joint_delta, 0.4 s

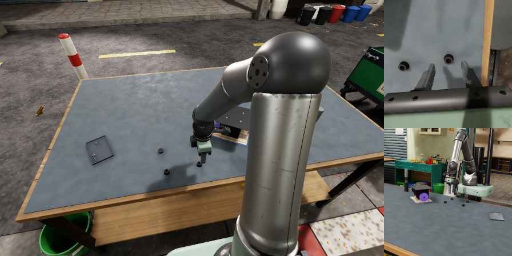R joints 16 23 20 124 -14 35 -73, 448 14 71, 0 0 -100, -100 4 0, 50. Torso joints 440. Base. Camera 12 136 694, 69 -13 -71, -18 -98 0

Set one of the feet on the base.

R491519500504486479497500 B500500500
